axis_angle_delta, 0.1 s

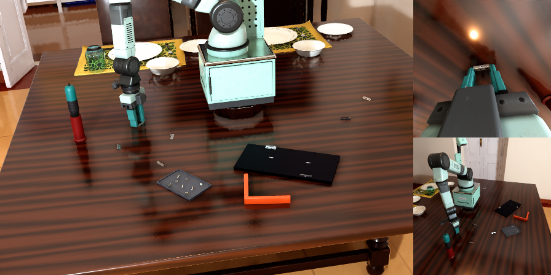R 34 -390 13, 4 5 -100, 80 -60 0, 35. Camera 1885 -324 947, -87 9 -49, 14 99 -6

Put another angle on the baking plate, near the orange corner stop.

position: 0.1 0.0 0.5; gripper: 2.7
